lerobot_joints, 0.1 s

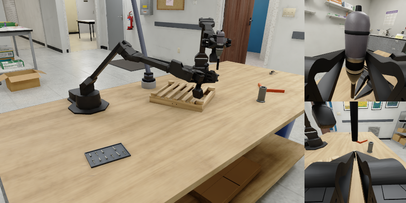R joints 34 44 62 89 57 75, 504 30 188, -2 99 -16, 100 3 4, 4. L joints 44 12 92 4 -15 -4, 505 48 339, 73 -68 1, -68 -73 0, 35. Camera 1199 -960 512, -71 59 -37, 64 77 0
{"right_j1.pos": 33.7, "right_j2.pos": 43.9, "right_j3.pos": 61.9, "right_j4.pos": 89.1, "right_j5.pos": 56.5, "right_j6.pos": 74.7, "right_grip.pos": 5, "left_j1.pos": 43.8, "left_j2.pos": 11.6, "left_j3.pos": 92.5, "left_j4.pos": 3.8, "left_j5.pos": -14.6, "left_j6.pos": -3.9, "left_grip.pos": 53}

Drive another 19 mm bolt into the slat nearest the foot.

{"right_j1.pos": 31.5, "right_j2.pos": 39.7, "right_j3.pos": 66.7, "right_j4.pos": 84.6, "right_j5.pos": 56.5, "right_j6.pos": 70.7, "right_grip.pos": 23, "left_j1.pos": 43.3, "left_j2.pos": 6.8, "left_j3.pos": 96.3, "left_j4.pos": 4.2, "left_j5.pos": -15.3, "left_j6.pos": -4.2, "left_grip.pos": 38}
